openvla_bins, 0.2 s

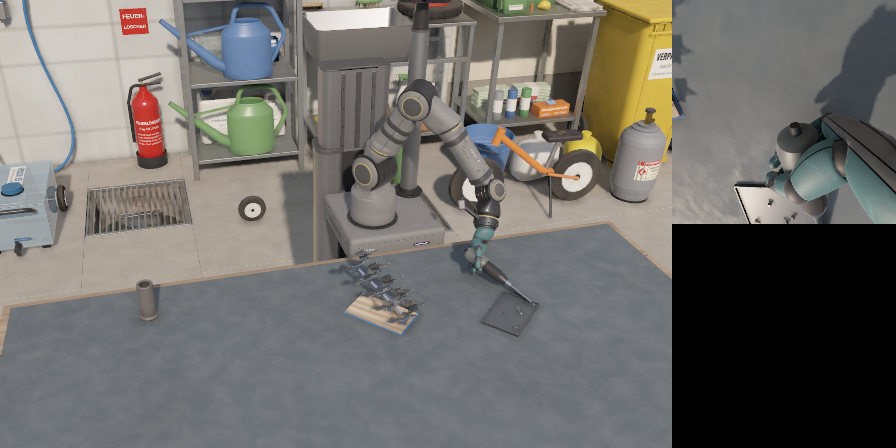R 361 112 1801, -14 66 -74, -11 73 67, 1, tips 13 29 103, 18 45 104, 4 42 103. Base. Camera 1843, 1 -86 -52

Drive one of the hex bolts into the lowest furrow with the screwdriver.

126 131 125 144 141 118 0 128 128 128 128 128 128 128 129 128 128 128 128
